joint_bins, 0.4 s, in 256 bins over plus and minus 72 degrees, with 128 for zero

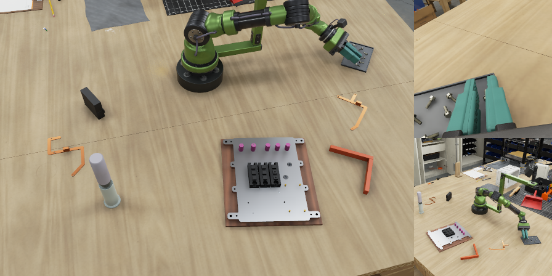R joints -62 69 51 97 -164 98 -80, 79 578 37, 65 64 -40, 70 -71 0, 13. Camera 1047 -240 1033, -59 15 -79, 24 97 0

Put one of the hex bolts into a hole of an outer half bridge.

128 130 126 127 126 126 130 34
